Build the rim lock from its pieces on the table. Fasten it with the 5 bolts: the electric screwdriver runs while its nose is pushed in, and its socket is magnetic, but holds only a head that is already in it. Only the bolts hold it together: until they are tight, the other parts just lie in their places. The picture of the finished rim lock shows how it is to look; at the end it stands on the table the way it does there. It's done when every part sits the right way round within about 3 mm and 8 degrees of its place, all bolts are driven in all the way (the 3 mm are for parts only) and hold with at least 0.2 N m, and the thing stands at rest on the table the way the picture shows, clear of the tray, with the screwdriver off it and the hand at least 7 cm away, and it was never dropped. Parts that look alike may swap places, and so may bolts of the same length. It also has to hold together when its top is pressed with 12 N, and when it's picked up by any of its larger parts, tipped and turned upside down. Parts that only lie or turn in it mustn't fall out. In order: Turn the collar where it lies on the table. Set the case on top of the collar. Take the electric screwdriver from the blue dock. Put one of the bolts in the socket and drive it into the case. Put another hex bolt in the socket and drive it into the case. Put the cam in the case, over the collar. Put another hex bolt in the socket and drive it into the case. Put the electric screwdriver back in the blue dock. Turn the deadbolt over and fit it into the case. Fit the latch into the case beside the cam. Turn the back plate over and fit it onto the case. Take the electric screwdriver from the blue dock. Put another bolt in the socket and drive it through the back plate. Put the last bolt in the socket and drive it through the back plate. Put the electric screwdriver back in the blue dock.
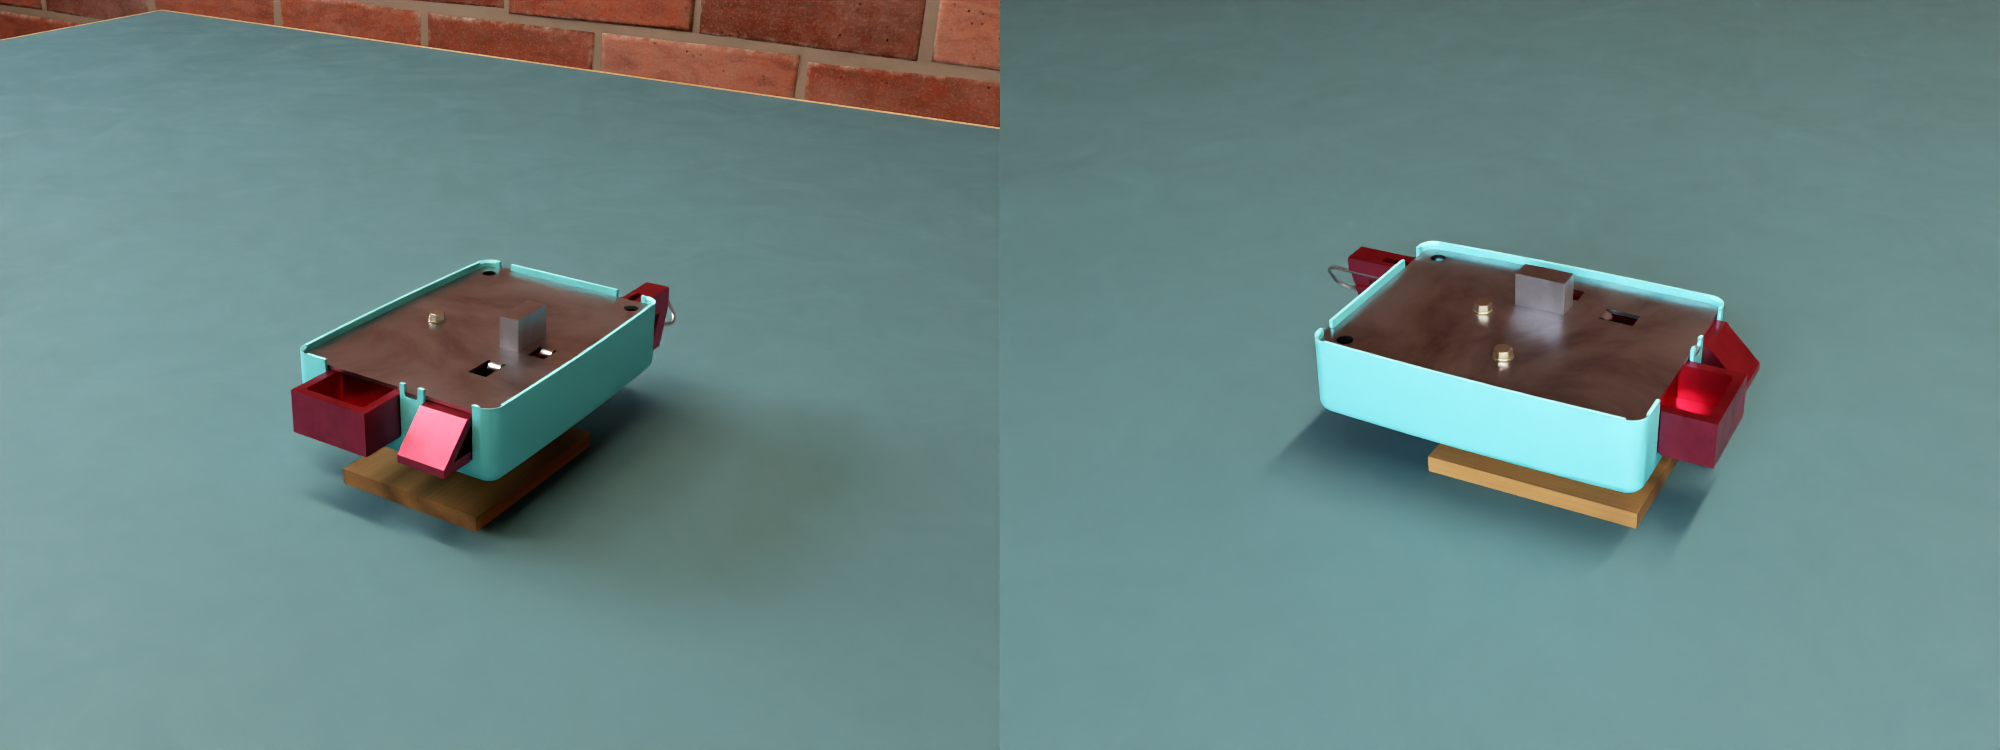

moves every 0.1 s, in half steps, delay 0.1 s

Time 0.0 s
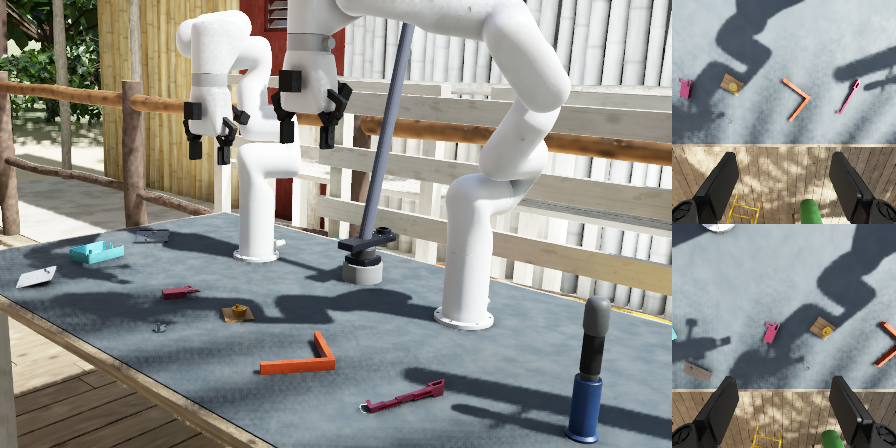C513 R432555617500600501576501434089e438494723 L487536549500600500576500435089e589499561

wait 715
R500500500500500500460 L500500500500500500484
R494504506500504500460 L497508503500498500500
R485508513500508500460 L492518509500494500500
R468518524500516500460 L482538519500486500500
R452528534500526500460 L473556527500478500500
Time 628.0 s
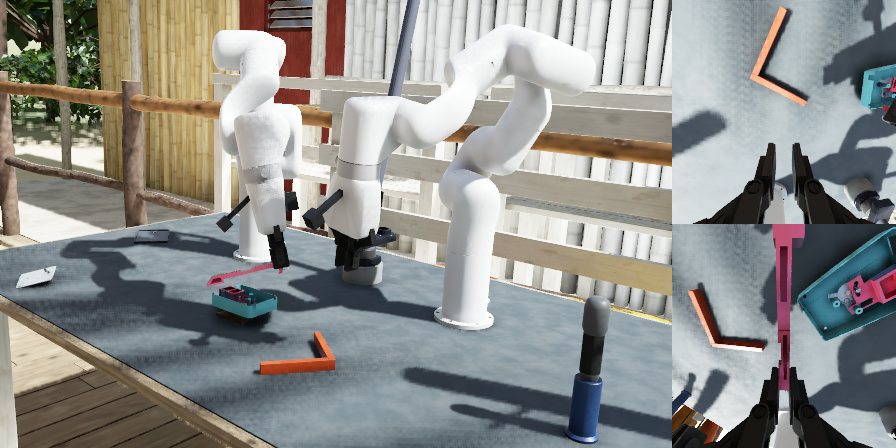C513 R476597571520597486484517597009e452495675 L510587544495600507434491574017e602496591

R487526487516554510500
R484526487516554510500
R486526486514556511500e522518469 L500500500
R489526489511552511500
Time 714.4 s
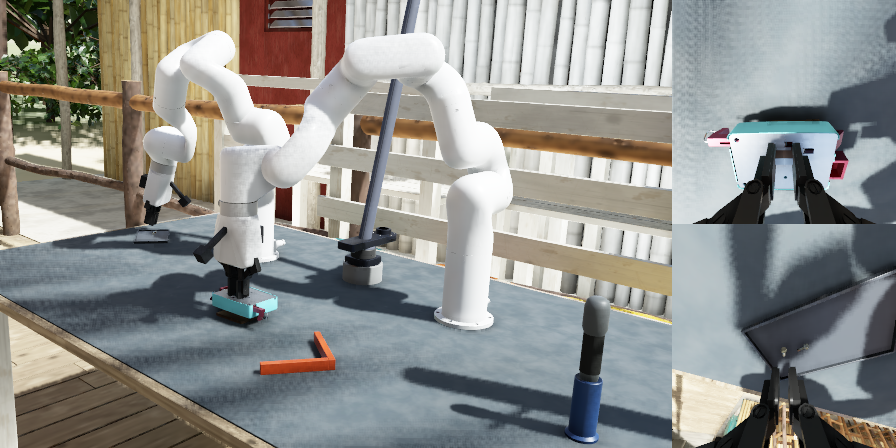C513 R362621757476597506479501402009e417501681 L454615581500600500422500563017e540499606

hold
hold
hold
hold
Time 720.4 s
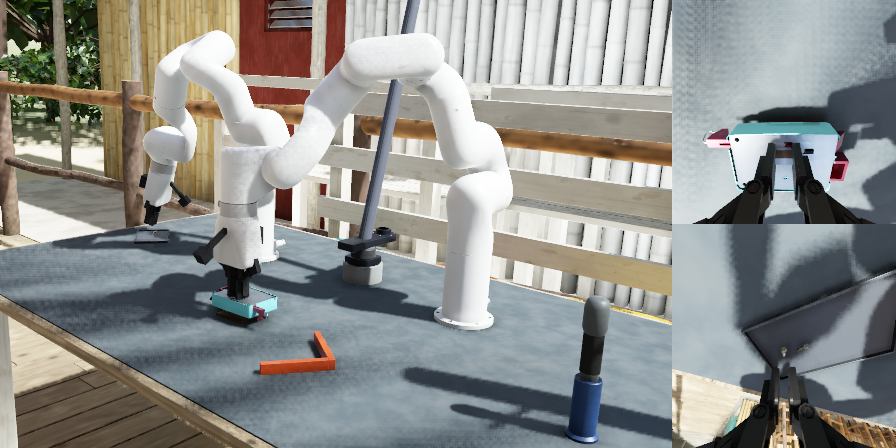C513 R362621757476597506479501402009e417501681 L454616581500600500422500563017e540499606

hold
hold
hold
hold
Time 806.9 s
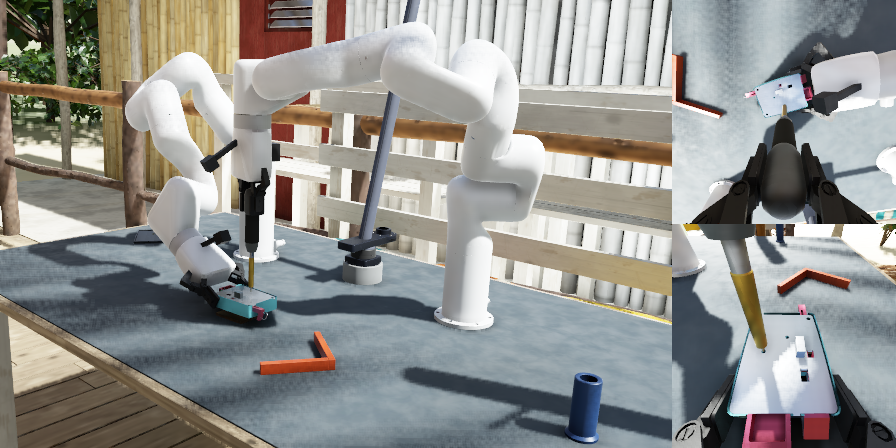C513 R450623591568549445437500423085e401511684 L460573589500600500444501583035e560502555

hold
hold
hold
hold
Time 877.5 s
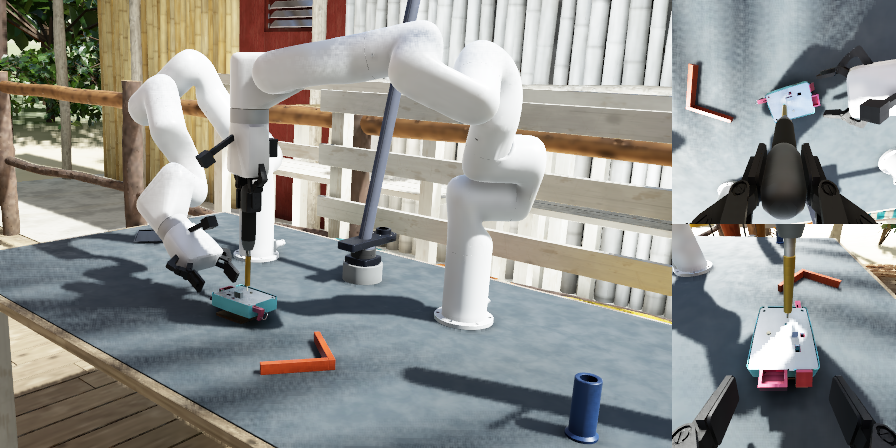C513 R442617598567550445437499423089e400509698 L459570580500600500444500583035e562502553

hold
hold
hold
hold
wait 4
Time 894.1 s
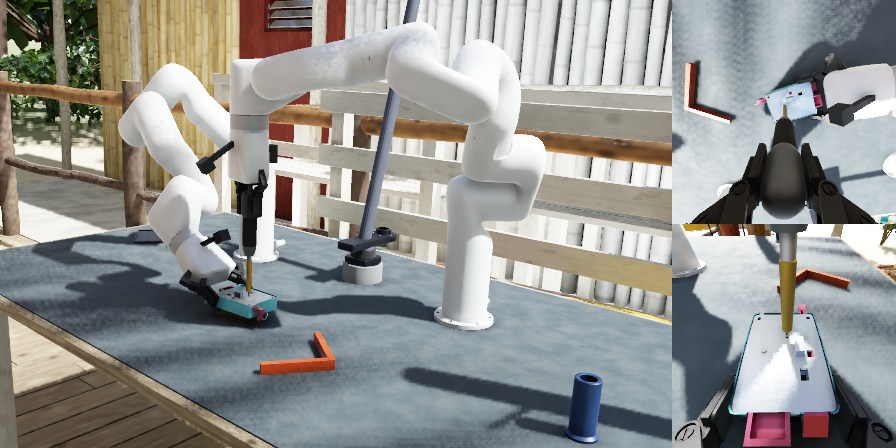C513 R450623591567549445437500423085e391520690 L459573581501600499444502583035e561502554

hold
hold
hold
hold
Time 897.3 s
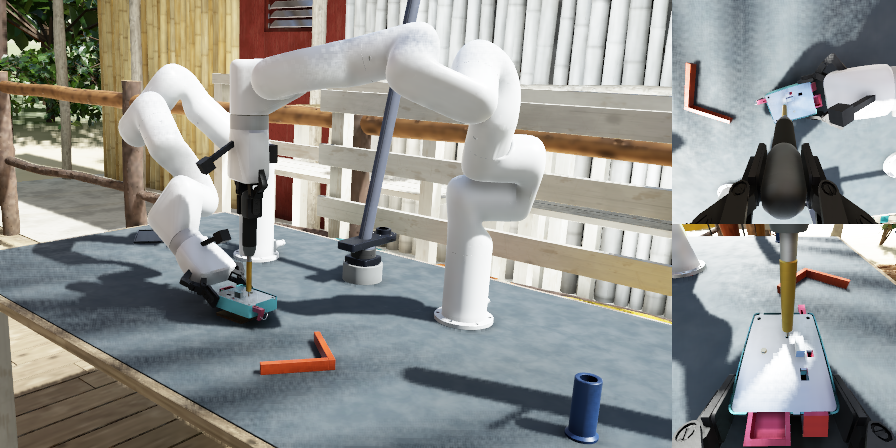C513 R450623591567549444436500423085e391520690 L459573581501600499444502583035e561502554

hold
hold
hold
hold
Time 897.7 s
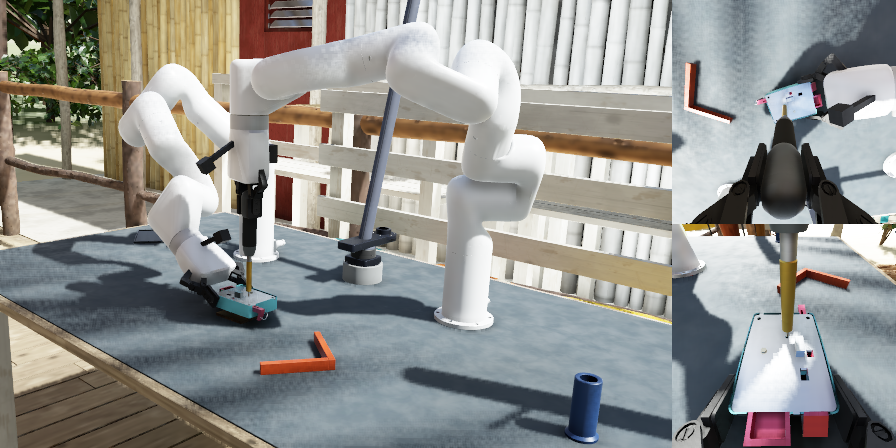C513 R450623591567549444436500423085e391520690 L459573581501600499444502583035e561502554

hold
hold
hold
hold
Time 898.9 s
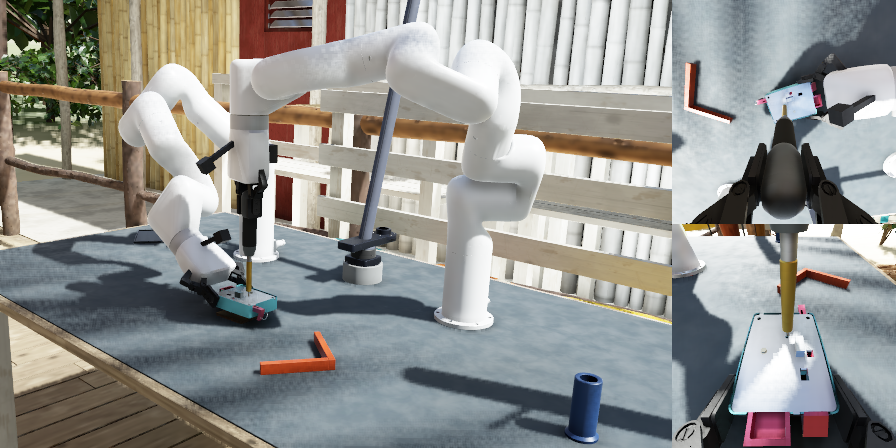C513 R450623591567549444436500423085e391520690 L459573581501600499444502583035e561502554

hold
hold
hold
hold
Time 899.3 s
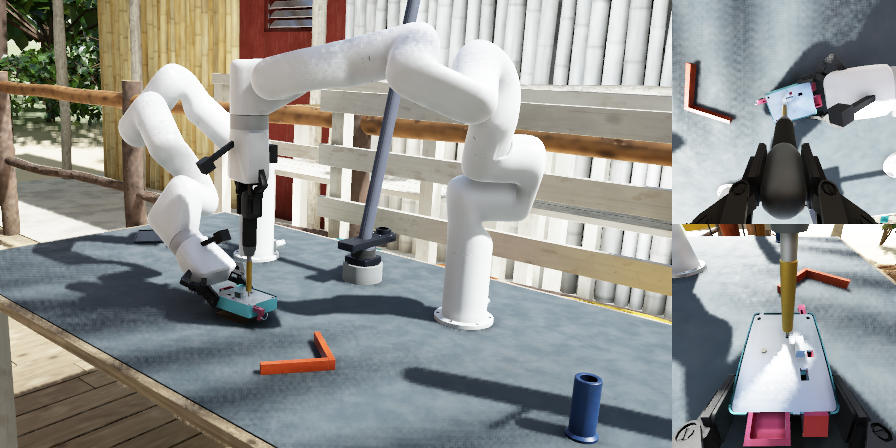C513 R450623591567549444436500423085e391520690 L459573581501600499444502583035e561502554

hold
hold
hold
hold
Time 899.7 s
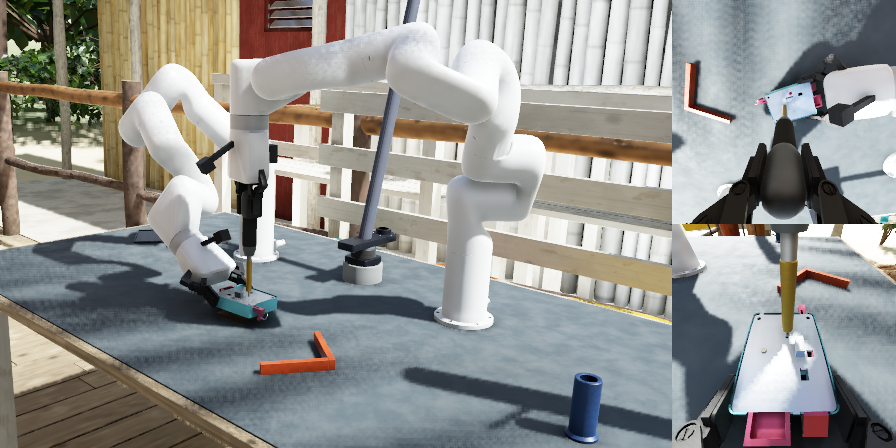C513 R450623591567549444436500423085e391520690 L459573581501600499444502583035e561502554

hold
hold
hold
hold
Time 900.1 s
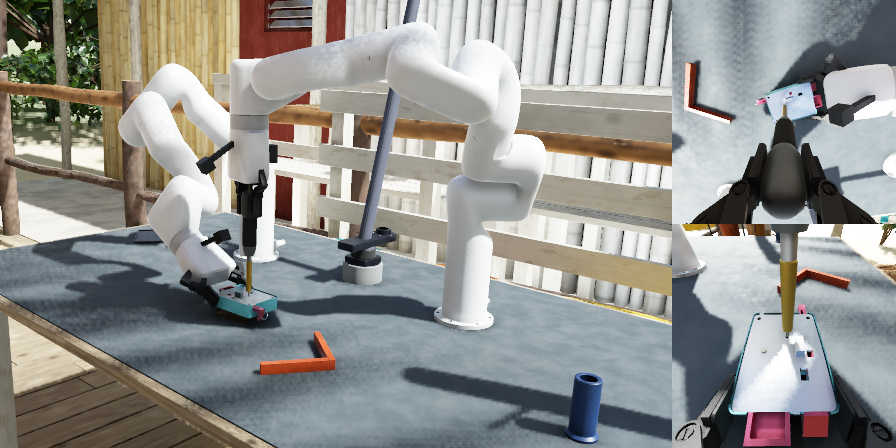C513 R450623591567549444436500423085e391520690 L459573581501600499444502583035e561502554

hold
hold
hold
hold
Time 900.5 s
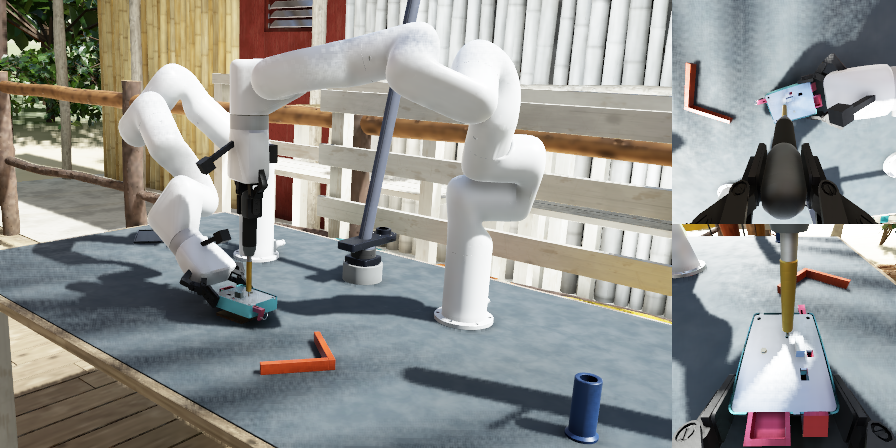C513 R450623591567549445436500423085e391520690 L459573581501600499444502583035e561502554

hold
hold
hold
hold
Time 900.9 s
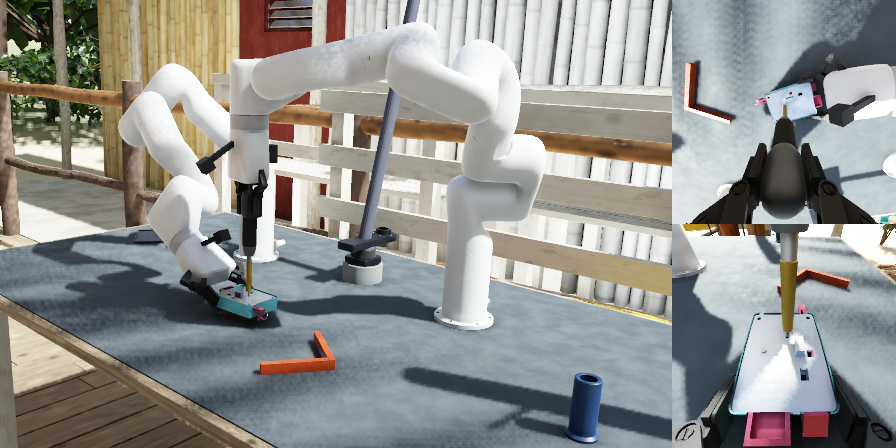C513 R450623591567549445436500423085e391520690 L459573581501600499444502583035e561502554

hold
hold
hold
hold
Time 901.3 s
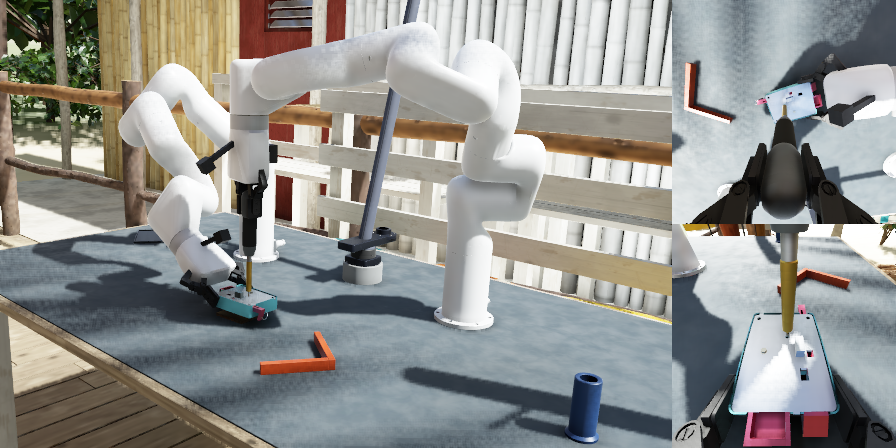C513 R450623591567549445436500423085e391520690 L459573581501600499444502583035e561502554

hold
hold
hold
hold
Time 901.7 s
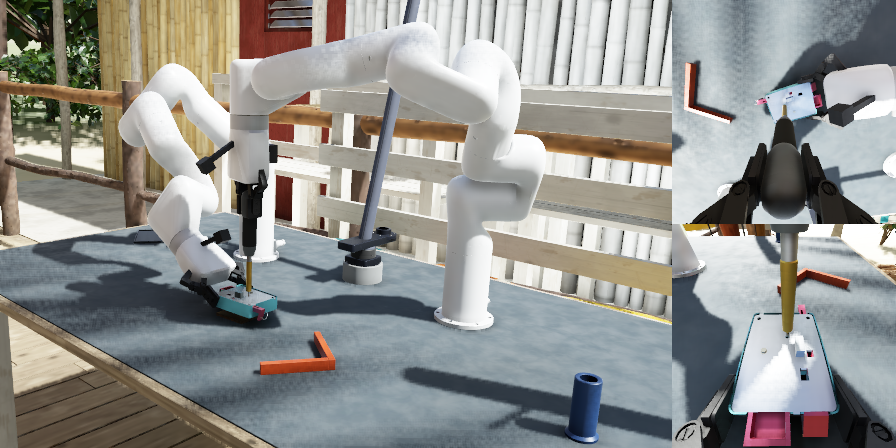C513 R450623591567549445437500423085e391520690 L459573581501600499444502583035e561502554

hold
hold
hold
hold
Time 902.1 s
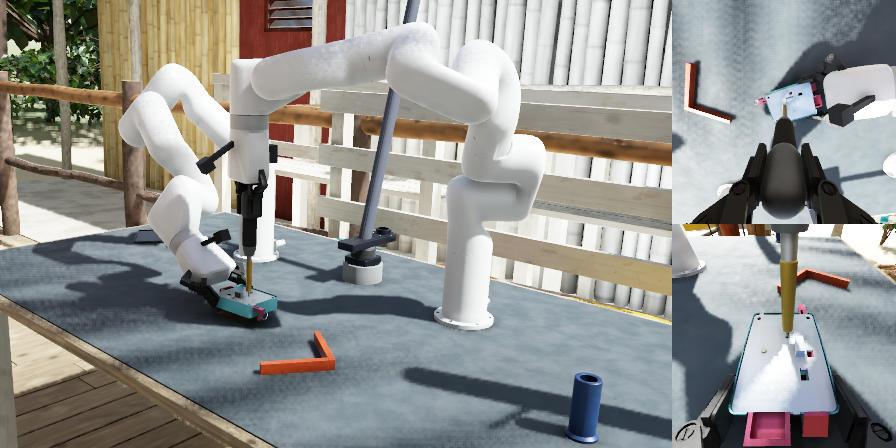C513 R450623591567549445437500423085e391520690 L459573581501600499444502583035e561502554

hold
hold
hold
hold
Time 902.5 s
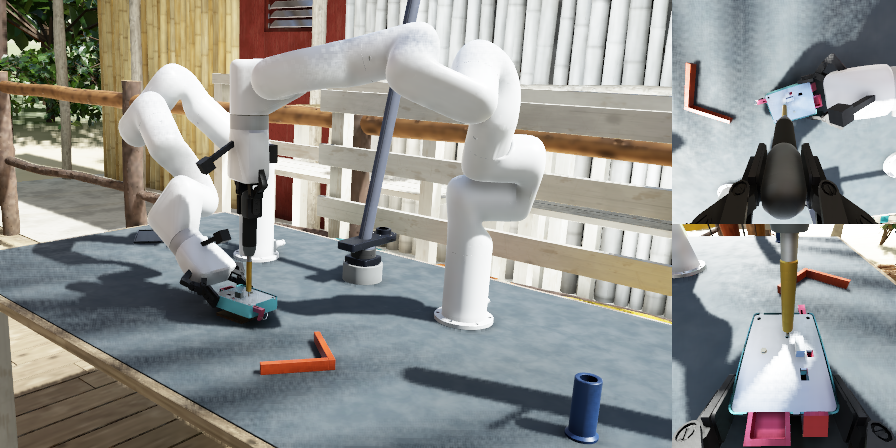C513 R450623591567549445437500423085e391520690 L459573581501600499444502583035e561502554

hold
hold
hold
hold
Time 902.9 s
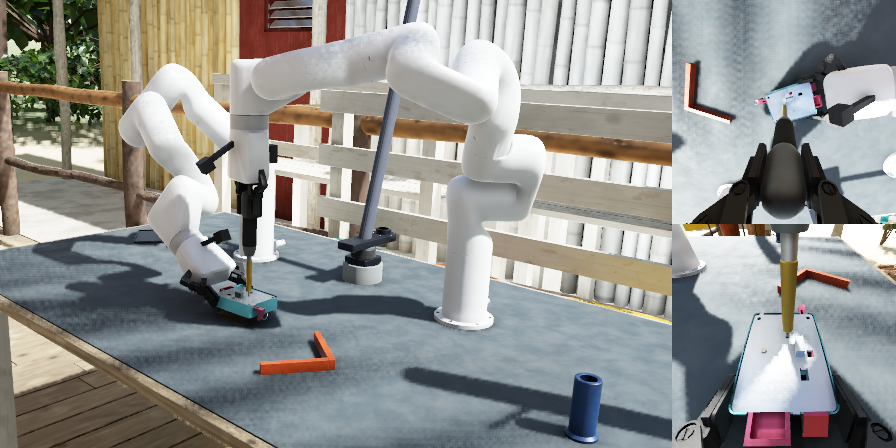C513 R450623591567549445437500423085e391520690 L459573581501600499444502583035e561502554

hold
hold
hold
hold
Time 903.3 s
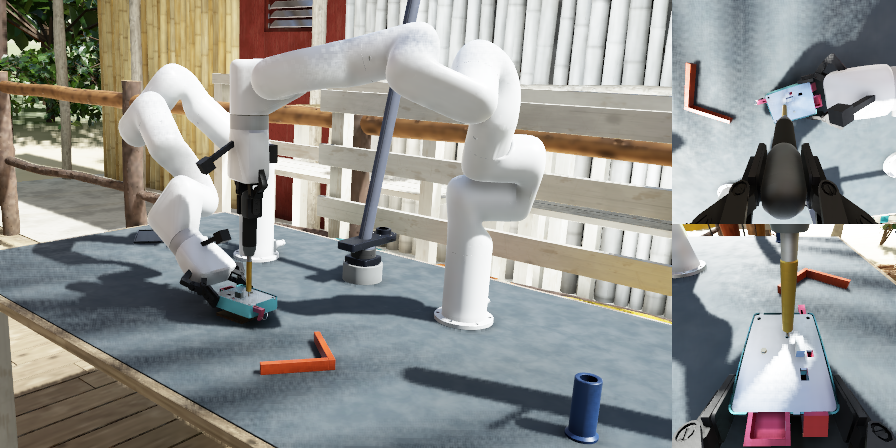C513 R450623591567549445437500423085e391520690 L459573581501600499444502583035e561502554

hold
hold
hold
hold
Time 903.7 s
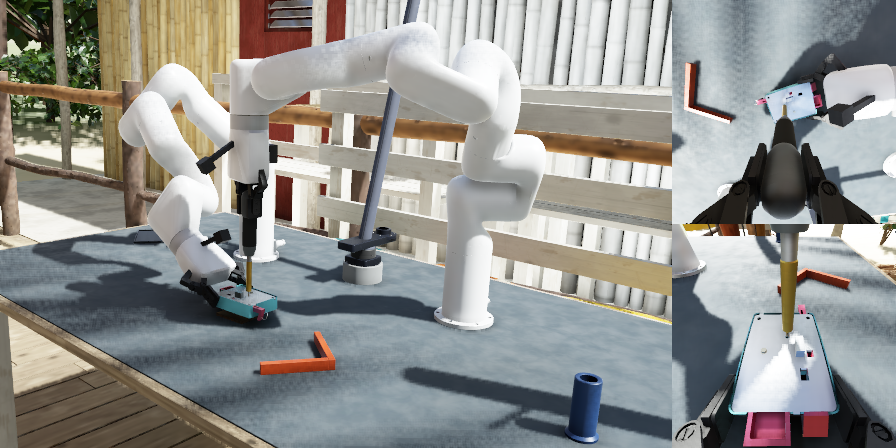C513 R450623591567549445437500423085e391520690 L459573581501600499444502583035e561502554

hold
hold
hold
hold
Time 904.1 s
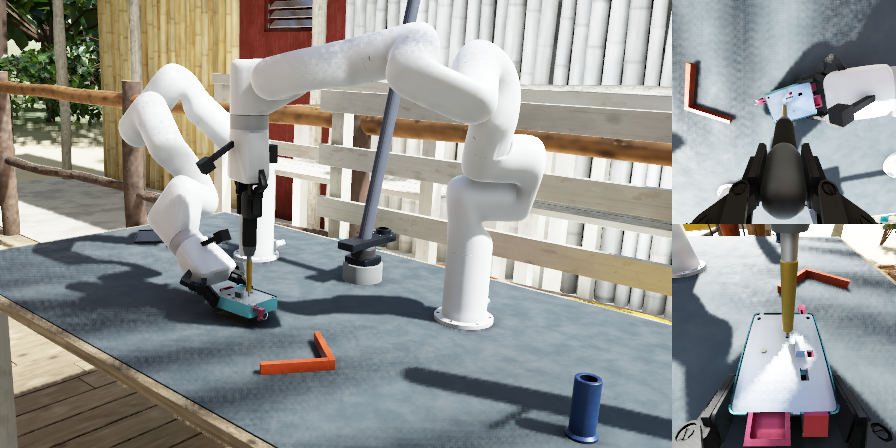C513 R450623591567549445437500423085e391520690 L459573581501600499444502583035e561502554

hold
hold
hold
hold
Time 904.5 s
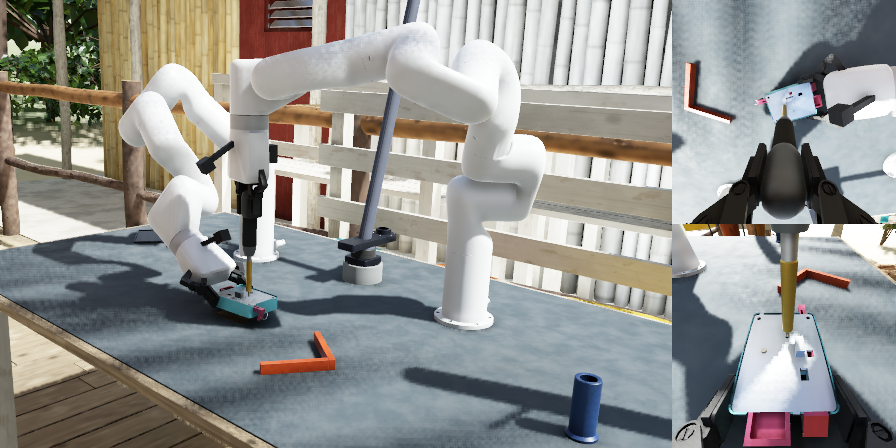C513 R450623591567549445437500423085e391520690 L459573581501600499444502583035e561502554

hold
hold
hold
hold
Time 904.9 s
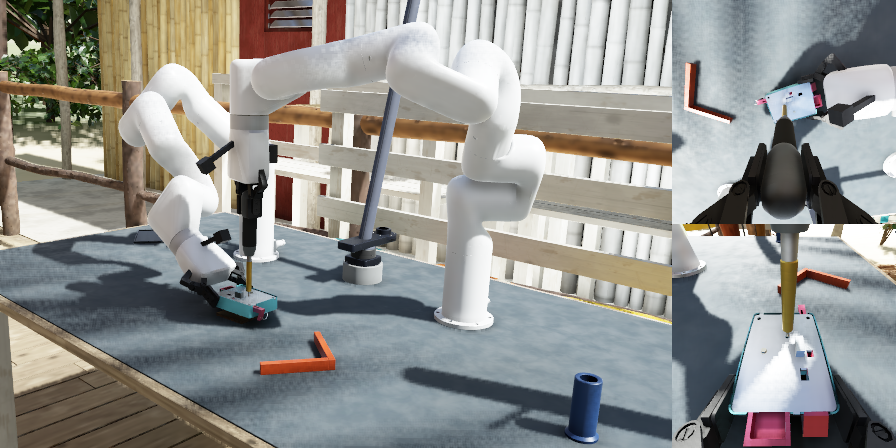C513 R450623591567549445437500423085e391520690 L459573581501600499444502583035e561502554

hold
hold
hold
hold
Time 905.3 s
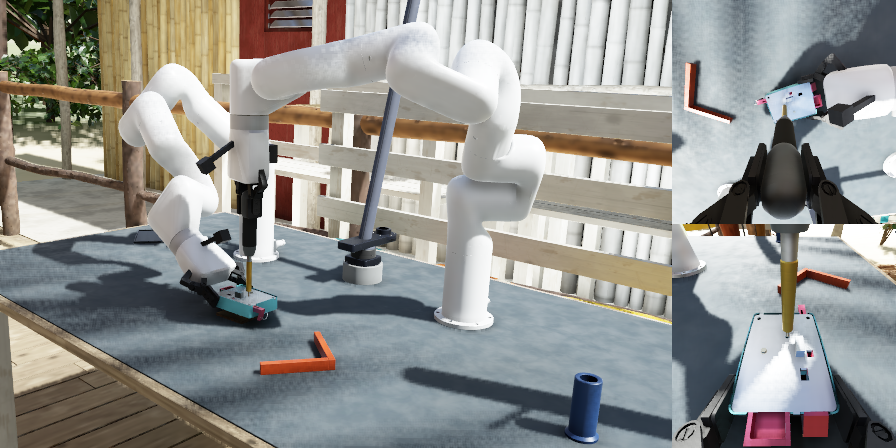C513 R450623591567549445437500423085e391520690 L459573581501600499444502583035e561502554

hold
hold
hold
hold
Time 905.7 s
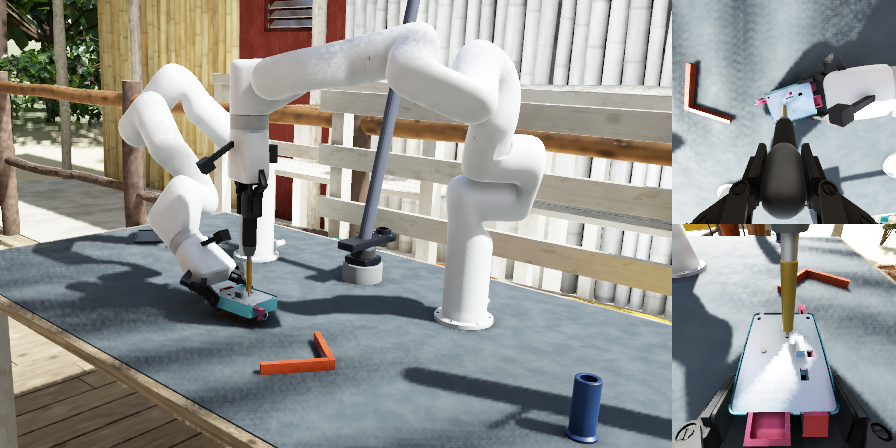C513 R450623591567549445437500423085e391520690 L459573581501600499444502583035e561502554

L501502499
L501506499
L500508500
L500506500
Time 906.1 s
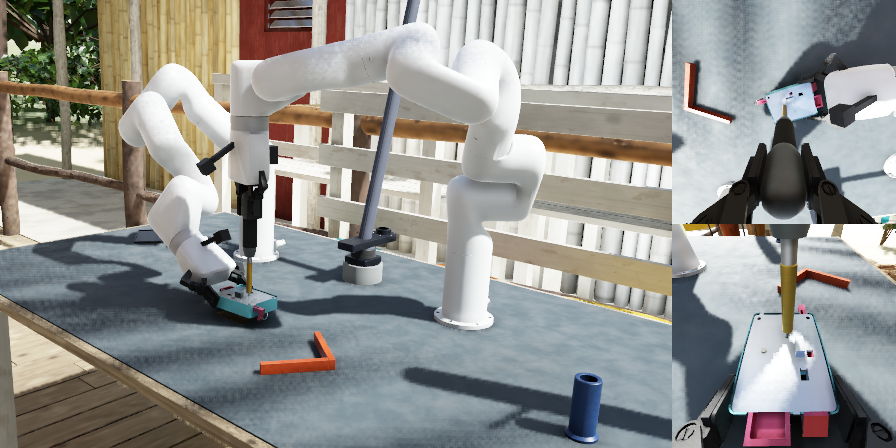C513 R450623591567549445437500423085e391520690 L460574581501600499444502583035e561502554

L500506500
L500504500
L500502500
R500500500 L500498500
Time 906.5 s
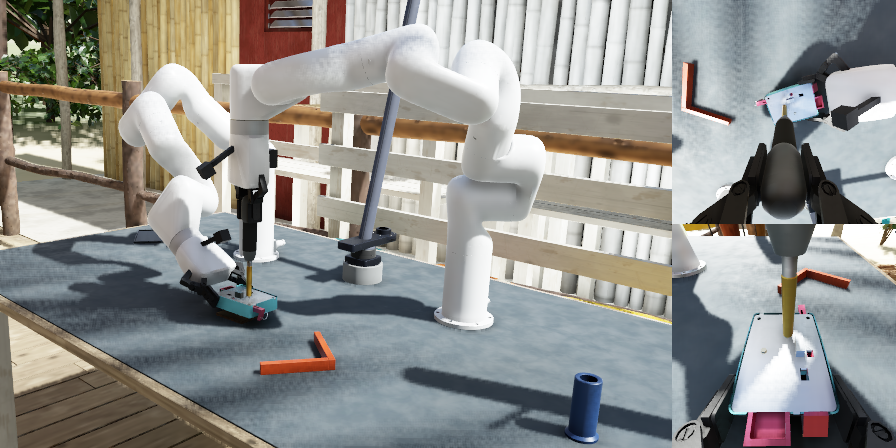C513 R450623591567549445437500423085e391520690 L459575581501600499444502583035e561502554

hold
hold
hold
hold
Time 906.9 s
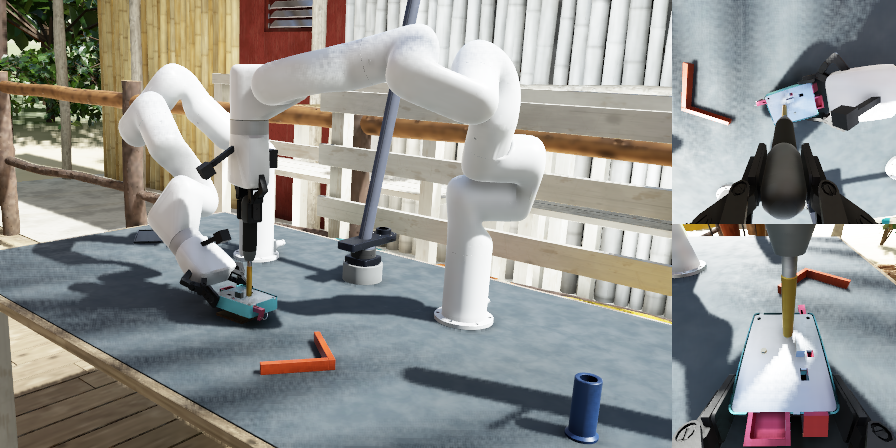C513 R450623591567549445437500423085e391520690 L459575581501600499444502583035e561502554

hold
hold
hold
hold
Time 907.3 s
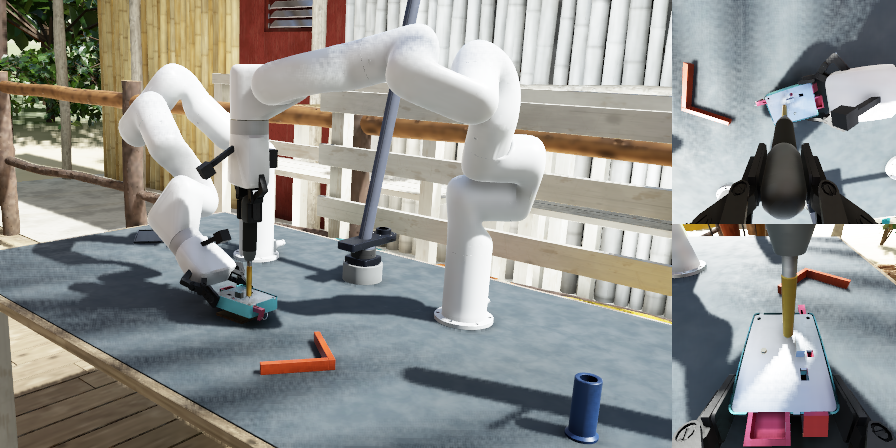C513 R450623591568549445437500423085e391520690 L459575581501600499444502583035e561502554

hold
hold
hold
hold
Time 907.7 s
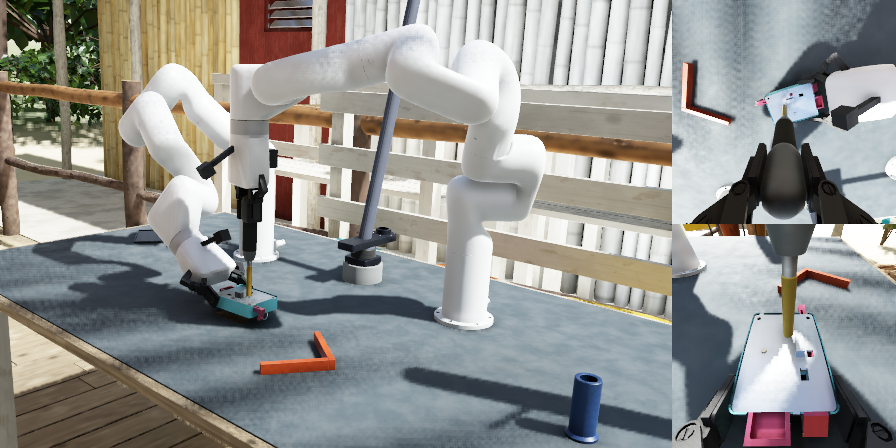C513 R450623591568549445437500423085e391520690 L459575581501600499444502583035e561502554

hold
hold
hold
hold
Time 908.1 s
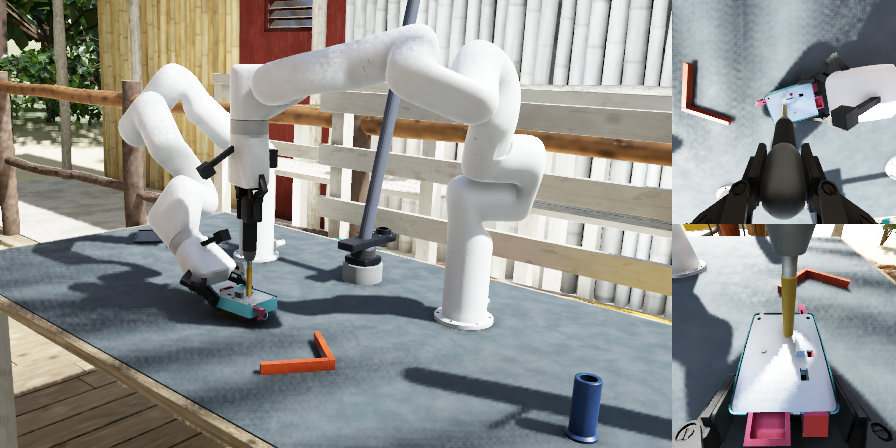C513 R450623591568549445437500423085e391520690 L459575581501600499444502583035e561502554

hold
hold
hold
hold
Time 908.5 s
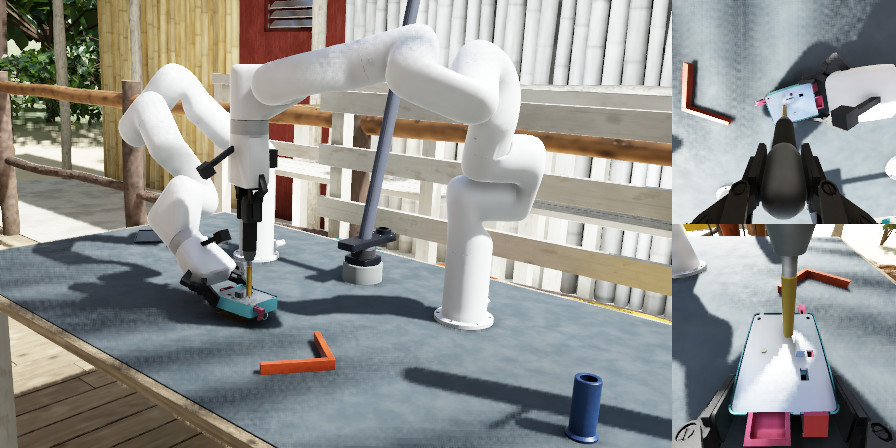C513 R450623591568549445437500423085e391520690 L459575581501600499444502583035e561502554

hold
hold
hold
hold
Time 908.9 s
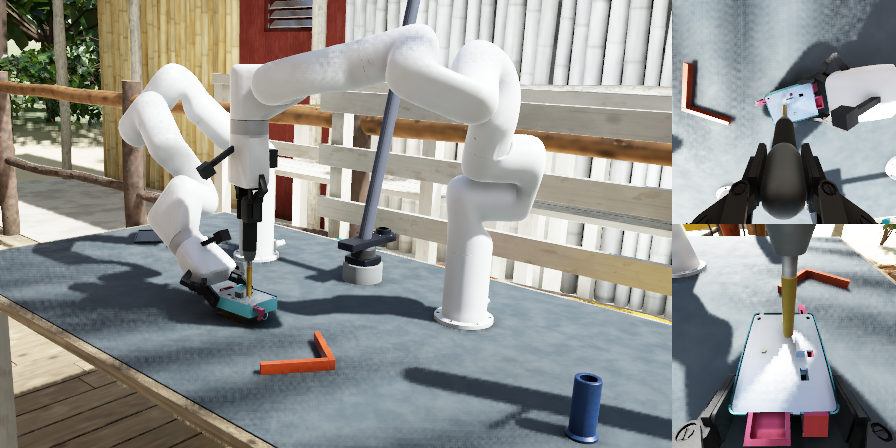C513 R450623591568549445437500423085e391520690 L459575581501600499444502583035e561502554

hold
hold
hold
hold
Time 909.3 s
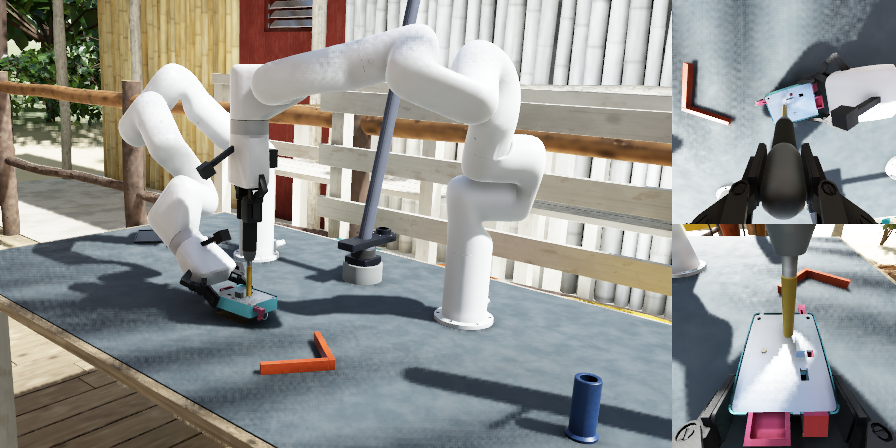C513 R450623591568549445437500423085e391520690 L459575581501600499444502583035e561502554

hold
hold
hold
hold
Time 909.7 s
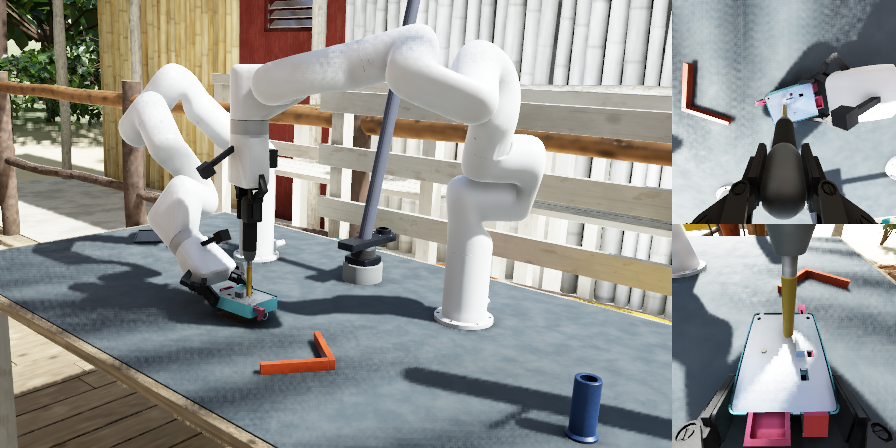C513 R450623591568549445437500423085e391520690 L459575581501600499444502583035e561502554

hold
hold
hold
hold
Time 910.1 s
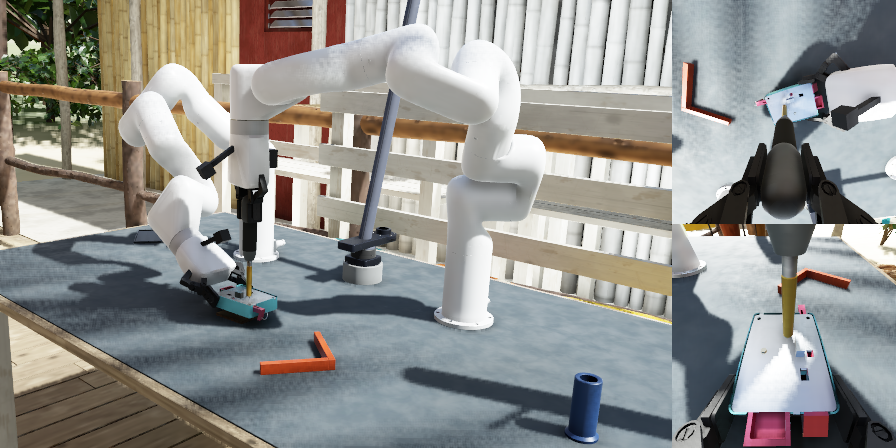C513 R450623591568549445437500423085e391520690 L459575581501600499444502583035e561502554

hold
hold
hold
hold
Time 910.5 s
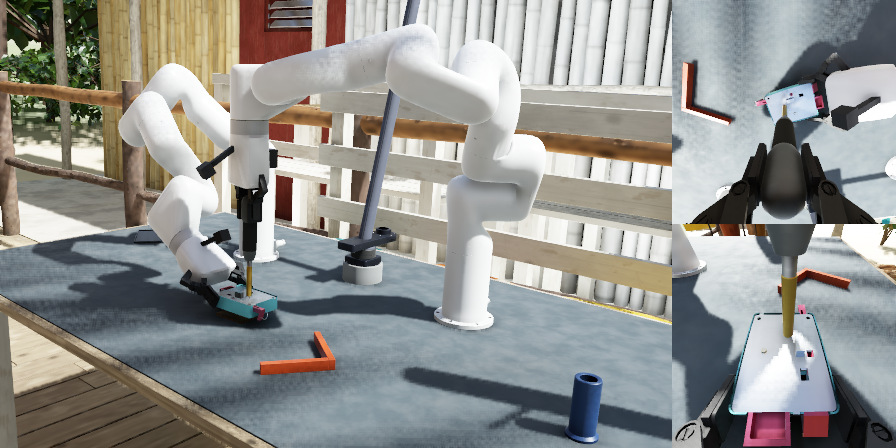C513 R450623591568549445437500423085e391520690 L459575581501600499444502583035e561502554

hold
hold
hold
hold
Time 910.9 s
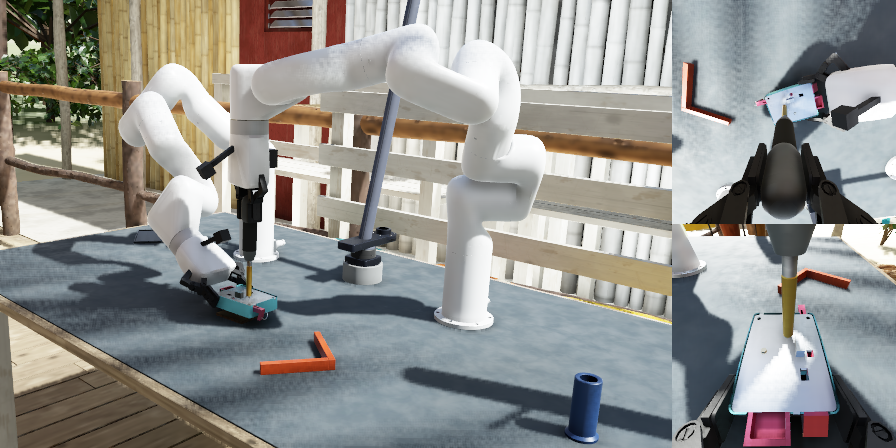C513 R450623591568549445437500423085e391520690 L459575581501600499444502583035e561502554

hold
hold
hold
hold
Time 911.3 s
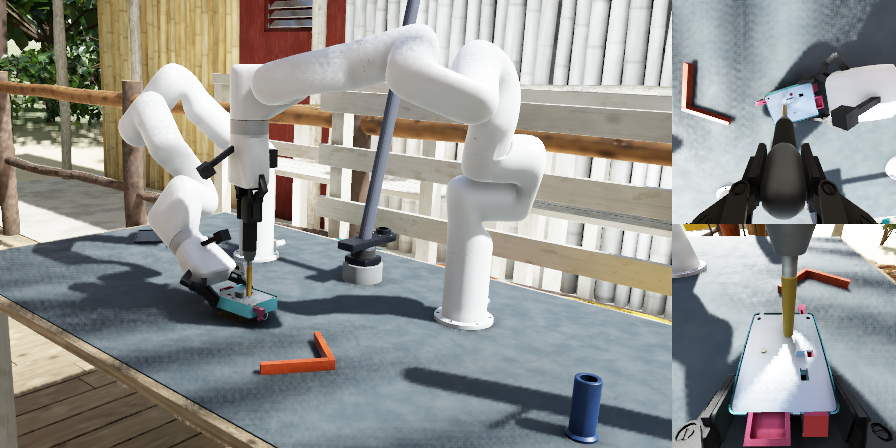C513 R450623591568549445437500423085e391520690 L459575581501600499444502583035e561502554

hold
hold
hold
hold
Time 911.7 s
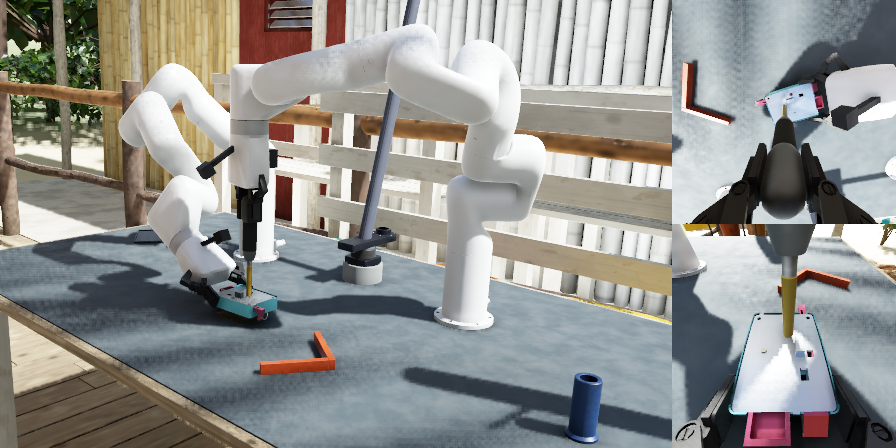C513 R450623591568549445437500423085e391520690 L459575581501600499444502583035e561502554

hold
hold
hold
hold
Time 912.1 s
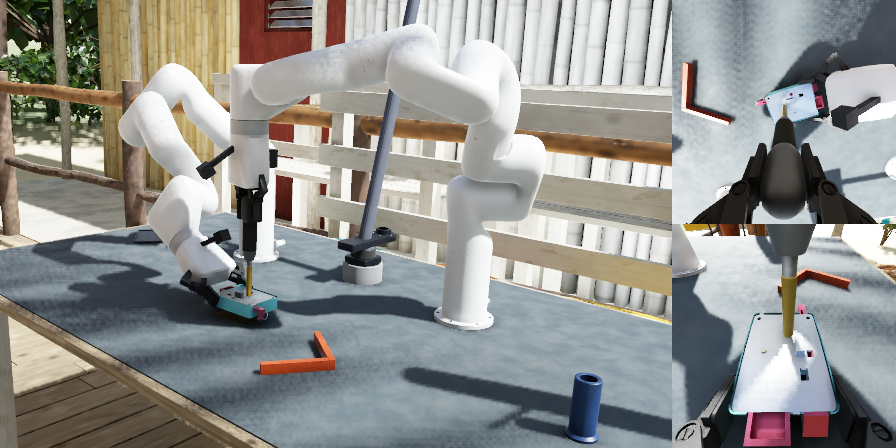C513 R450623591568549445437500423085e391520690 L459575581501600499444502583035e561502554

hold
hold
hold
hold
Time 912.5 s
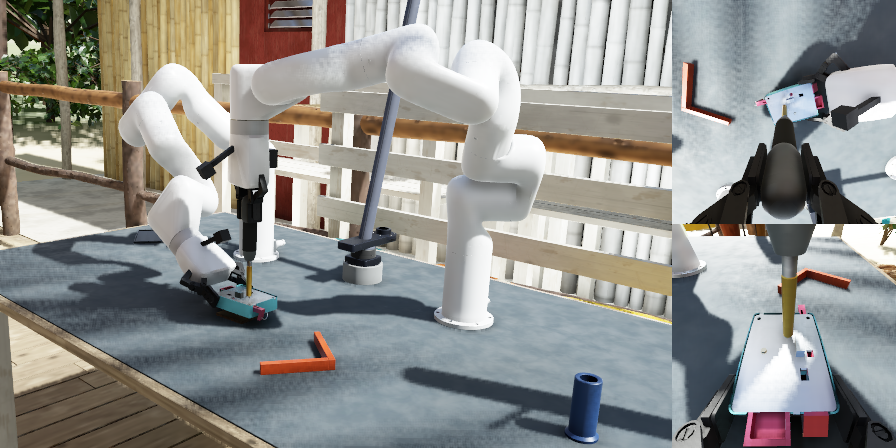C513 R450623591568549445437500423085e391520690 L459575581501600499444502583035e561502554

hold
hold
hold
hold
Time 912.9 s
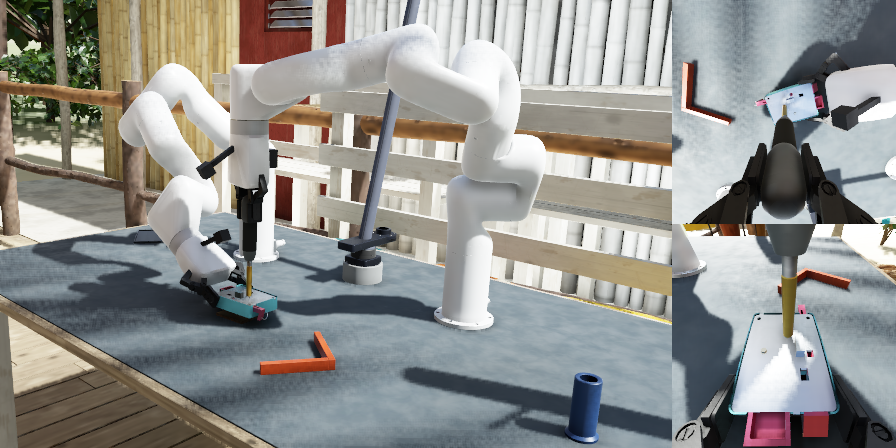C513 R450623591568549445437500423085e391520690 L459575581501600499444502583035e561502554

hold
hold
hold
hold
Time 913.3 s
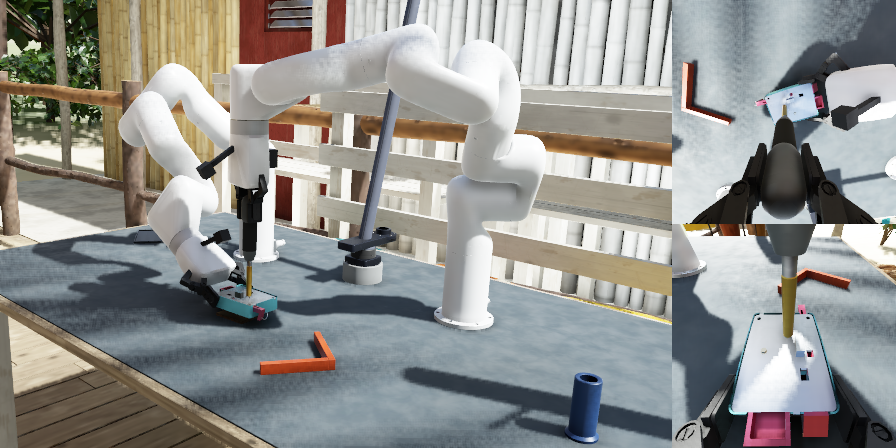C513 R450623591568549445437500423085e391520690 L459575581501600499444502583035e561502554

hold
hold
hold
hold
